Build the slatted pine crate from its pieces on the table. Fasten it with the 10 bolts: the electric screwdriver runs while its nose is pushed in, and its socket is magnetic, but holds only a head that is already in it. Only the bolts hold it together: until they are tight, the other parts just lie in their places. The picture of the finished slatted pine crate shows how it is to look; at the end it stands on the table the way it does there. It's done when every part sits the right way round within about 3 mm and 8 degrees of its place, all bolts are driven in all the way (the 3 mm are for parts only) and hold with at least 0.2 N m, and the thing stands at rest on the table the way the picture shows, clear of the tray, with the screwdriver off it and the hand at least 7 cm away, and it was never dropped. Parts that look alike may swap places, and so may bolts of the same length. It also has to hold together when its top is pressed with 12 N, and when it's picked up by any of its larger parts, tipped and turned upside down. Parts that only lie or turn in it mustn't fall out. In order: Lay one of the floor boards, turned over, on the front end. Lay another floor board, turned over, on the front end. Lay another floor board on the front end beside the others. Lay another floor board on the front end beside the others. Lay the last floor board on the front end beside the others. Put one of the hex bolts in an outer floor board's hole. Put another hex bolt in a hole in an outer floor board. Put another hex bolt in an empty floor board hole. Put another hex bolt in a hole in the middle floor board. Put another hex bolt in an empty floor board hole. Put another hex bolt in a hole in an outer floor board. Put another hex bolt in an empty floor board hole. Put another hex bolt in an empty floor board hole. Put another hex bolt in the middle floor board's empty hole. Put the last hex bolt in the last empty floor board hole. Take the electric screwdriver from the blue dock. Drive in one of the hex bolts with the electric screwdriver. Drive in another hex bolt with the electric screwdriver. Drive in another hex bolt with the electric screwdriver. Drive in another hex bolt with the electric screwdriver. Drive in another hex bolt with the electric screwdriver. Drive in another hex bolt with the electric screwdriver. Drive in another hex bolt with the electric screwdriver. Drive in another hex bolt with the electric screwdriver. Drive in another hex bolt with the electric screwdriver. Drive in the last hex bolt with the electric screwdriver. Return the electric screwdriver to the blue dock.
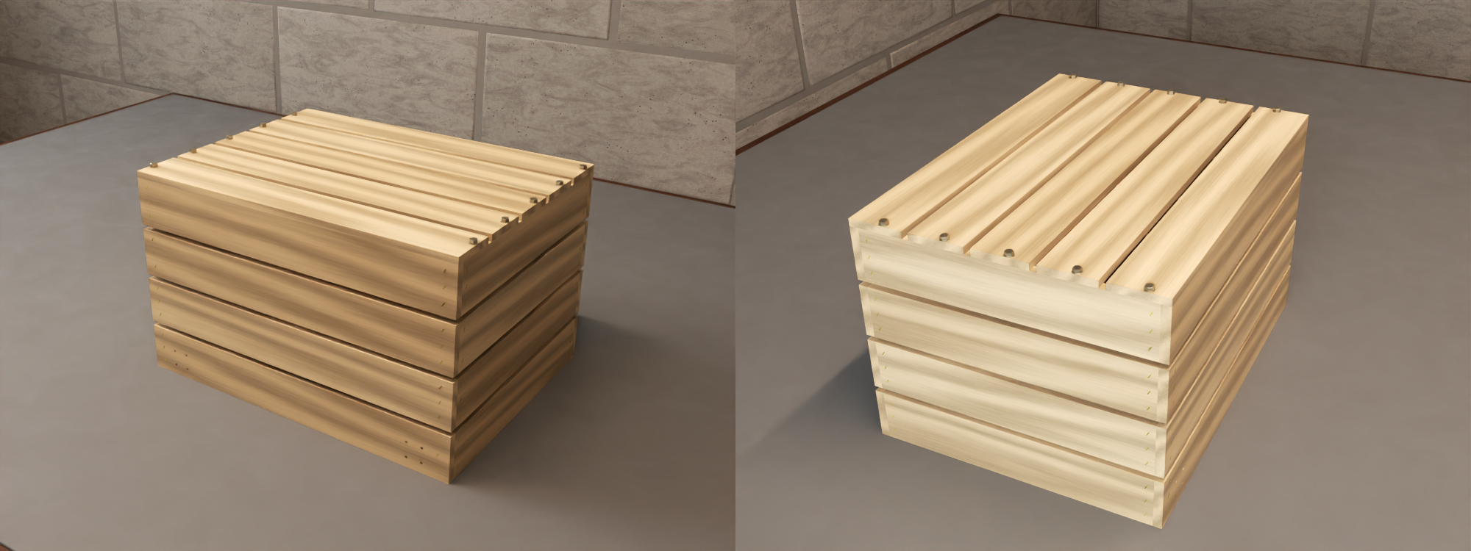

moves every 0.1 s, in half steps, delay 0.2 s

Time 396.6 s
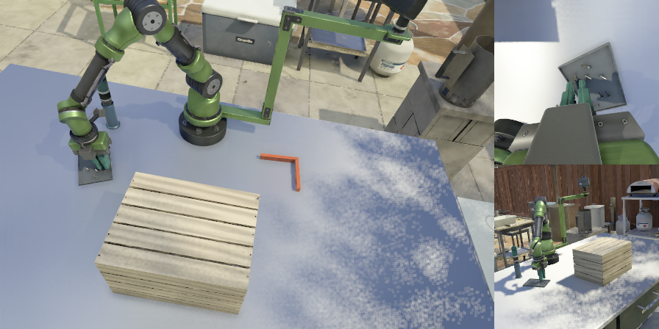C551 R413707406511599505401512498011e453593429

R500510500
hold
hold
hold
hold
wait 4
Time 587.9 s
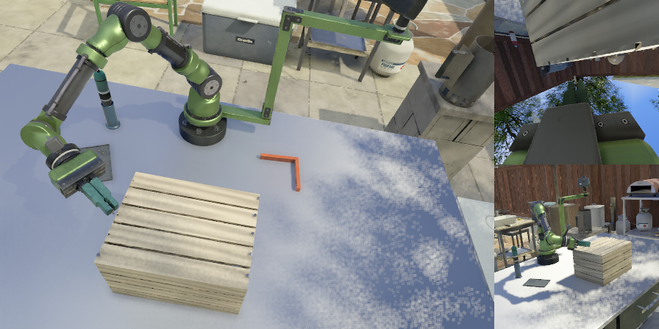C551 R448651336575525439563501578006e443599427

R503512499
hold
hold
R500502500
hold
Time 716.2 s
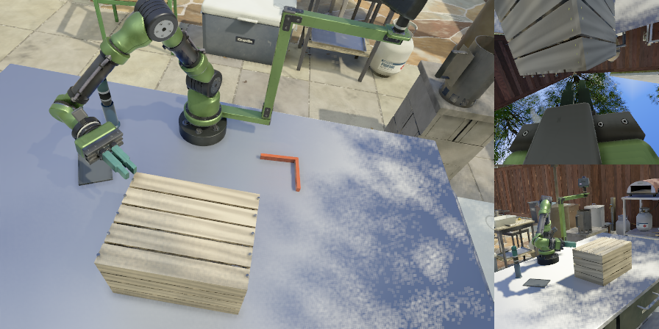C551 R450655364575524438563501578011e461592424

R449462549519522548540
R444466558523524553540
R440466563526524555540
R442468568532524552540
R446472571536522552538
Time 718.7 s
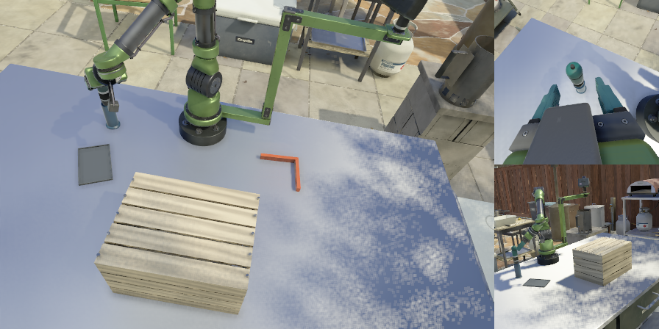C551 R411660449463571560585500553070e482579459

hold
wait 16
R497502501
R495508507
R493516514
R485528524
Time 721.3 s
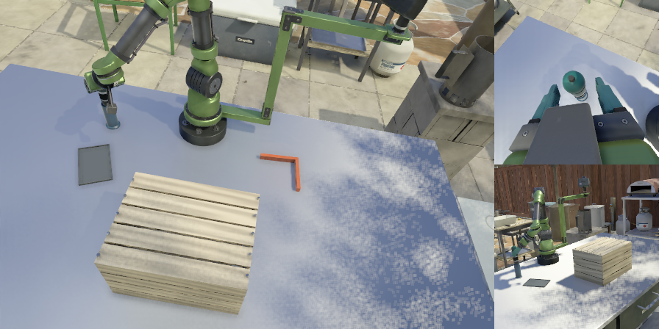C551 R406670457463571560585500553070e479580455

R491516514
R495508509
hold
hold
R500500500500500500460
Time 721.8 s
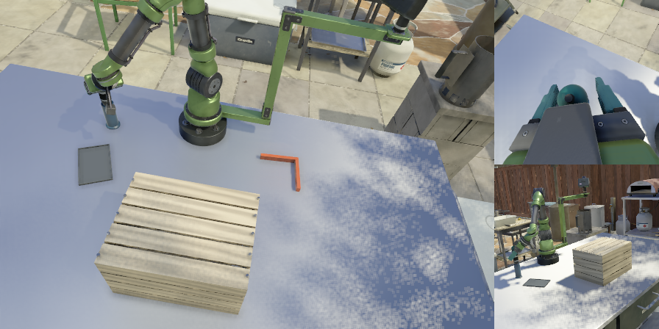C551 R403675462463571560585500553070e475580451

R500500500500500500460
R500500500500502500460
hold
R500500500500500500460
R500500500500498500460
R500500500500500500490
R500500500500500500490
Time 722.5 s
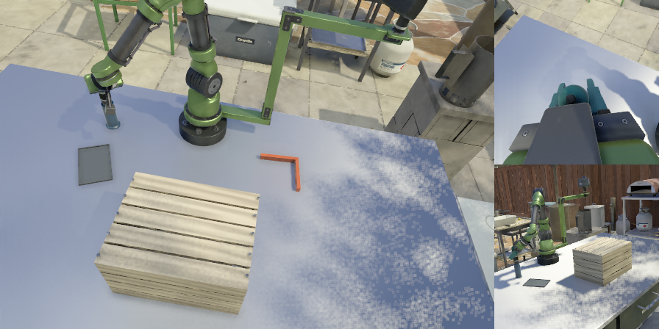C551 R403675462463571560585500552039e475580451

R500500500500500500490
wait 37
R500496500
R500488500
R500472500
R500456500
R500436500
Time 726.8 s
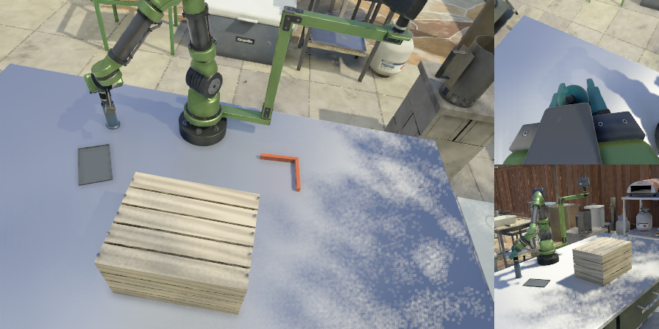C551 R403674462463571560585500552039e475580452

R500424500
R500416500
R501412498
R503412493
R506414485
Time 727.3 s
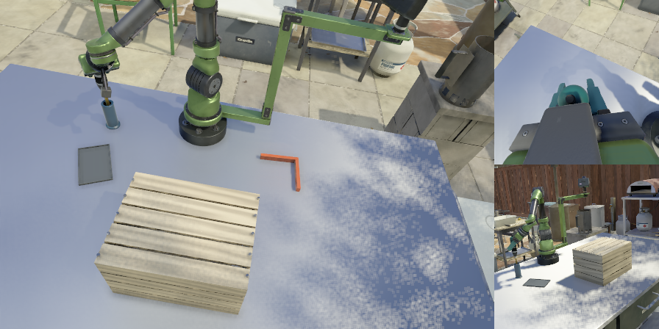C551 R403657462463571560585500553039e484579462

R511418472
R515424459
R523428445
R529432434
R531440424502496501500
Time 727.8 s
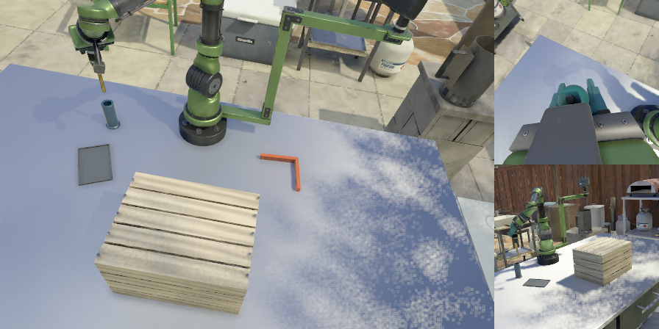C551 R406635456463571560585500553039e488580467

R526450420502492501500
R517462415500484500500
R513474409500476500500
R510490399500470500500
R510500395500464500500
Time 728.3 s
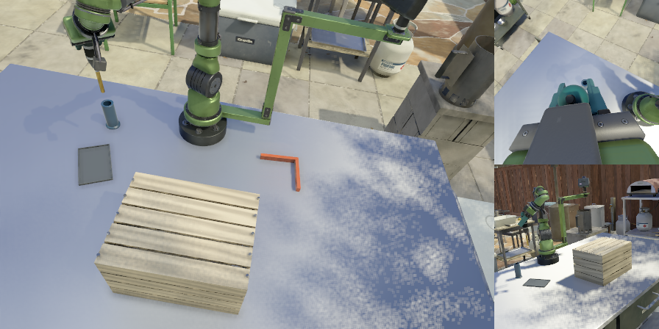C551 R413620436459571557581500558039e486579462

R515502392500460500500
R523502393500460500500
R530502396500460500500
R536502398498460499500
R543504403498460499500
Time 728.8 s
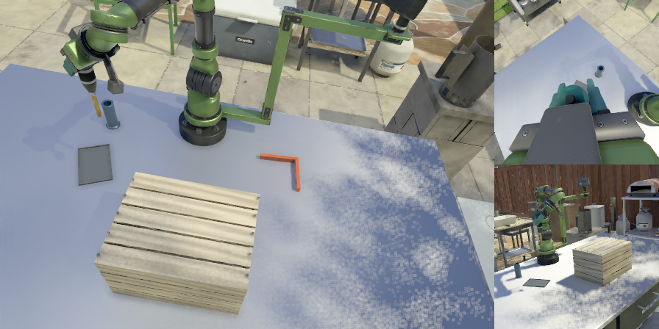C551 R417619408443571542559499581039e482579454

R548504405499460502500
R554502407499460502500
R559500411500460500500
R562504421500462500500
R558508432500466500500
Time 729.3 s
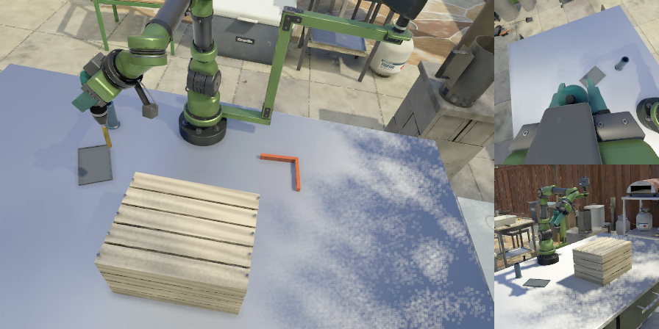C551 R429620381431570518525500597039e482580448

R547512449498474499500
R532514465498482499500
R518514481
R507510492
R501504498
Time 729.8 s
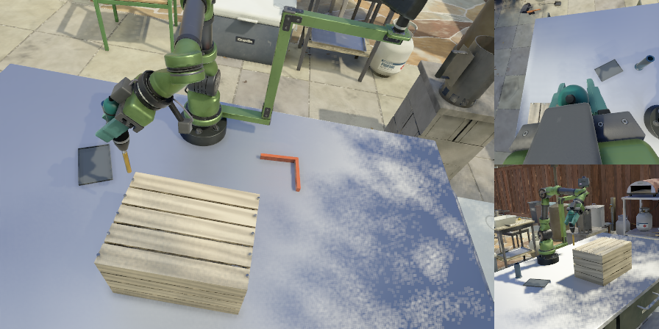C551 R442623365429571499498500600039e483581444

R500500500501498498500
hold
R499498502500500500500
hold
hold
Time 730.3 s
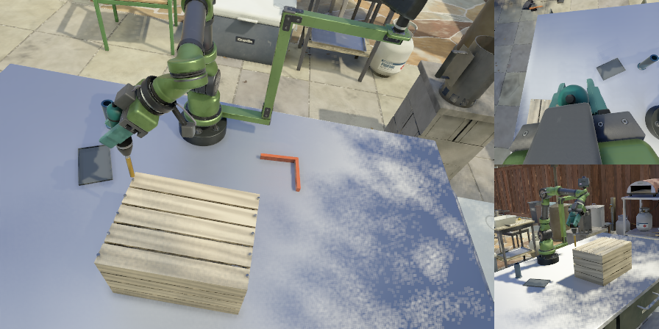C551 R443625364430571498497500600039e483581443

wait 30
R501500498
R501504498
R500508500
R500510500
R500508500
R500508500
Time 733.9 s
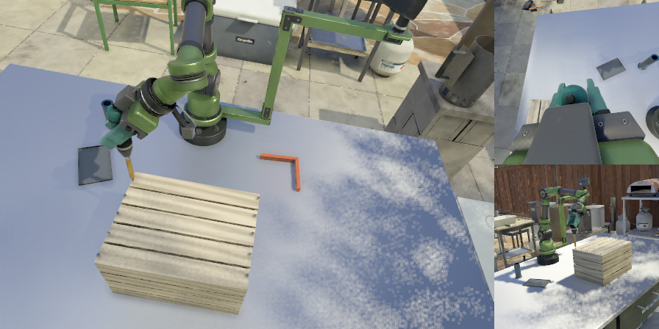C551 R443626364430571498497500600039e483581443

R500508500
R500508500
R500510500
R500512500
R500512500
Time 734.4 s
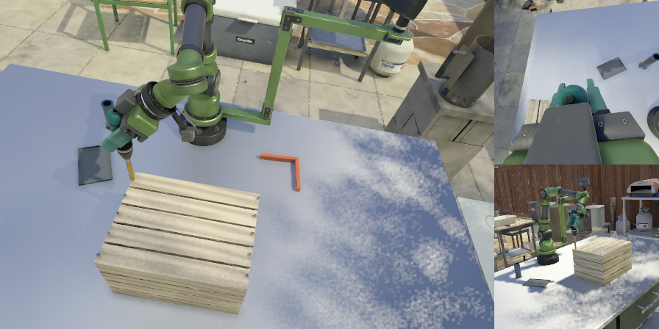C551 R443628364430571498497500600039e483581443

R499512502
R499512502
hold
hold
hold
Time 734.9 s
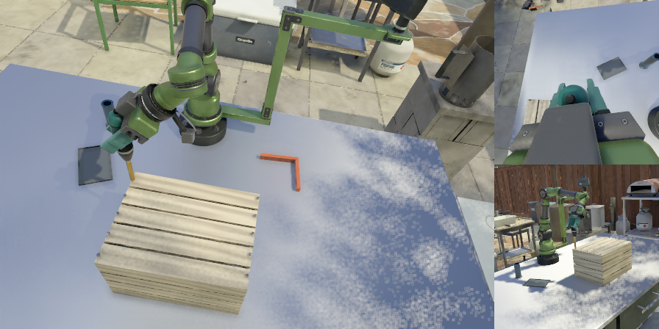C551 R443629364430571498497500600039e483581443

hold
hold
hold
hold
hold
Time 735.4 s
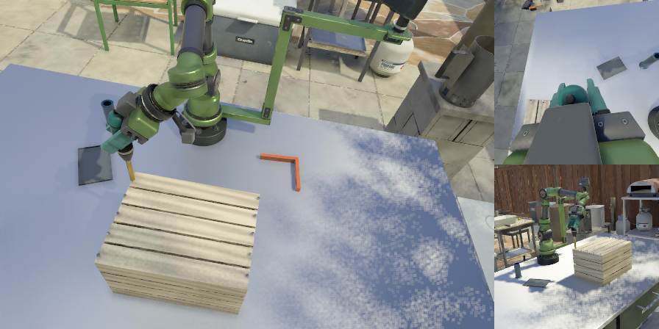C551 R443629364430571498497500600039e483581443

R500508500
hold
hold
R500510500
hold
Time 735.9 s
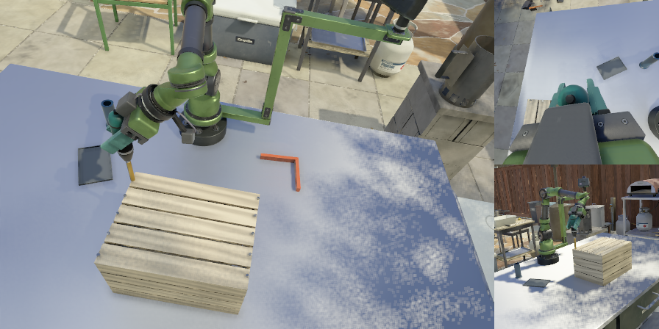C551 R443629364430571498497500600039e483581443

hold
hold
hold
R500510500
hold
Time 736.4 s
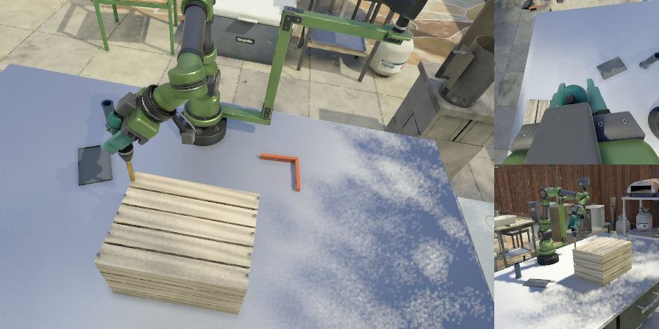C551 R443629364430571498497500600039e483581443

hold
hold
hold
hold
R500510500
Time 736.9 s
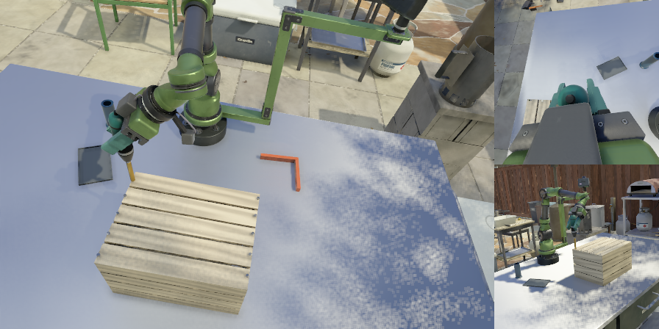C551 R443630364430571498497500600039e483581443

hold
hold
hold
hold
R500510500
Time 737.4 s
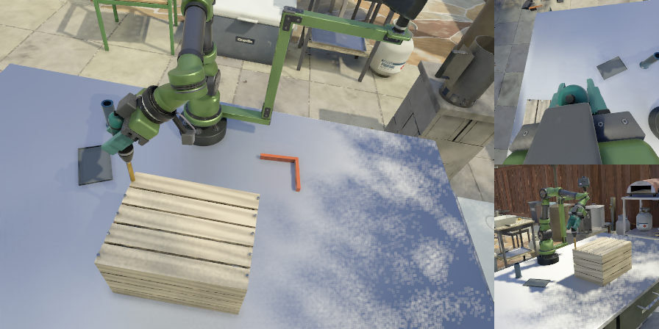C551 R443630364429571498497500600039e483581443

hold
hold
hold
hold
hold
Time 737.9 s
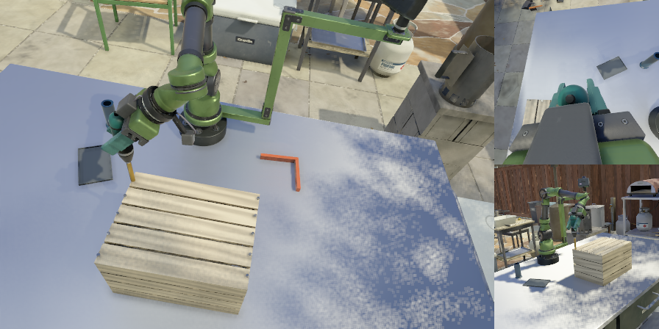C551 R443630364429571498497500600039e483581443

hold
hold
hold
hold
hold
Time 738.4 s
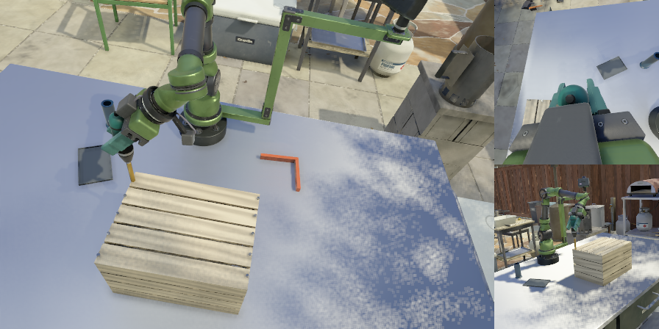C551 R443630364429571498497500600039e483581443

hold
R500510500
hold
hold
hold
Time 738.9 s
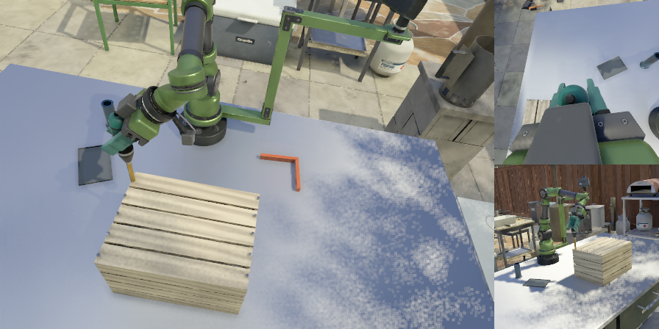C551 R443630364430571498497500600039e483581443

hold
hold
hold
hold
hold
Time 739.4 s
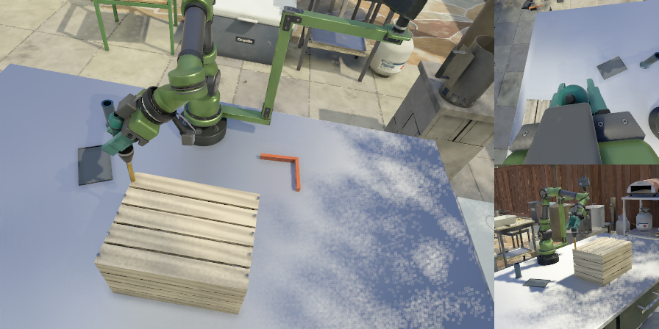C551 R443630364430571498497500600039e483581443

hold
R500508500
R500502500
R500496500
R500488500
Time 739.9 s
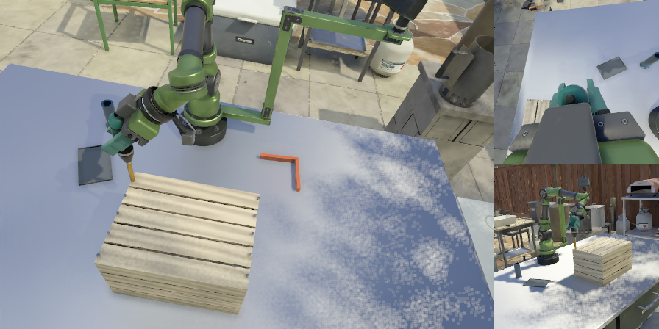C551 R443630364430571498497500600039e483581443

R500480500
R500472500
R501474498
R500484489
R498492478
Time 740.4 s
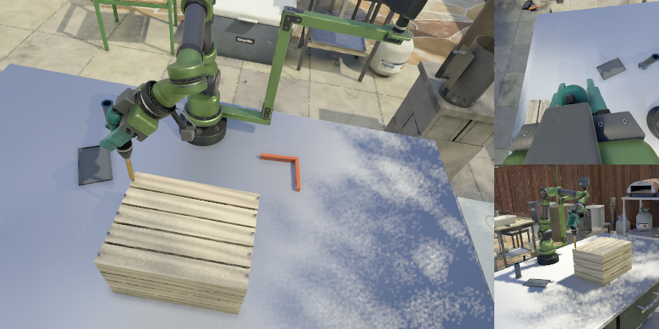C551 R443626364430571498497500600039e483581443

R495496462
R493498450
R493500457
R495502468
R497502484
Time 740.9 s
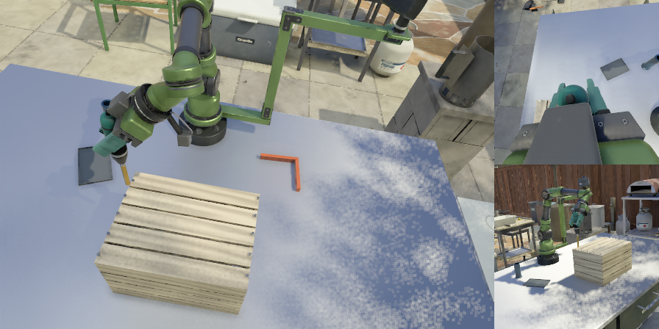C551 R442624356430571498497500600039e481583435

hold
R500498500
hold
hold
hold
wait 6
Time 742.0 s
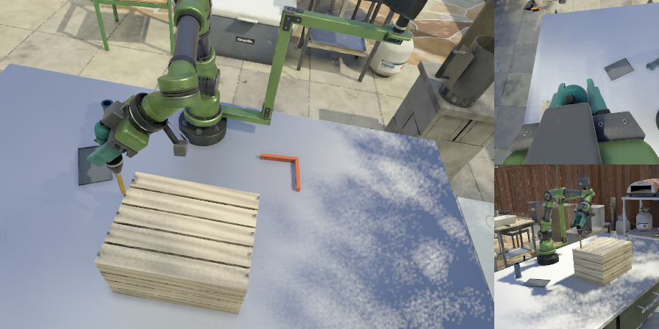C551 R441625352430571498497500600039e481585431

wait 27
R500502500
R499506502
R499508502
R502508501
R502508501
R502508501
R502508501
